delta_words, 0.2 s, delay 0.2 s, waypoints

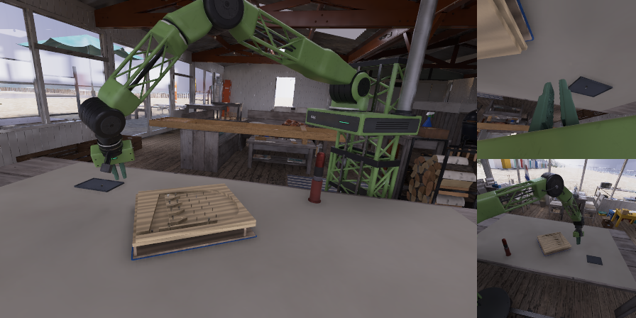R -384 294 753, -8 89 46, -90 13 -42, 12. Base. Camera 379, 1 26 96, 100 -5 0

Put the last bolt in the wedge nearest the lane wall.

R left 36 down 8 away 25 tipaway 8 cw 2 tipleft 5 B500500500
